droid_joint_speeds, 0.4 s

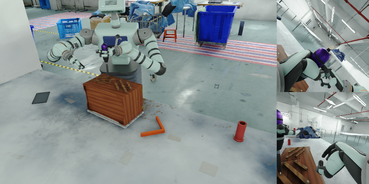R joints 68 51 -30 96 96 -59 56, 613 -75 285, -1 70 -72, 92 28 26, 5, tips 15 27 90, 15 52 91, 6 36 62. L joints 57 33 -27 122 32 -58 147, 553 -10 366, 26 -96 9, -97 -26 5, 0, tips 11 -38 96, 17 -27 98, 5 -37 69. Torso joints 180. Base. Camera 1683 390 750, -86 -13 -49, -13 99 -4

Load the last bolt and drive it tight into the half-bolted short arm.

[0.00, 0.00, 0.00, 0.01, 0.00, 0.00, 0.00, 0.94, 0.000, 0.000, 0.000, 0.000, 0.000, 0.000, 0.000, 0.000, 0.000, 0.02, 0.01, 0.01, 0.01, 0.03, -0.03, 0.01, 1.00, 0.000, 0.000, 0.000, 0.000, 0.000, 0.000, 0.000, 0.000, 0.000, 0.000, 0.000, 0.000, 0.000]
